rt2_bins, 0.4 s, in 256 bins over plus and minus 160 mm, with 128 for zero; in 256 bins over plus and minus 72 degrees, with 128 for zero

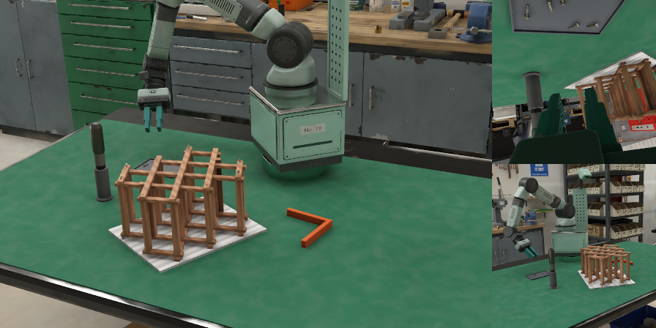R 393 -173 136, 23 72 -66, -94 35 5, 25. Camera 739 1894 896, -27 -88 -40, -95 31 -3

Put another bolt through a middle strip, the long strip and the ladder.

0 129 119 71 142 125 118 187
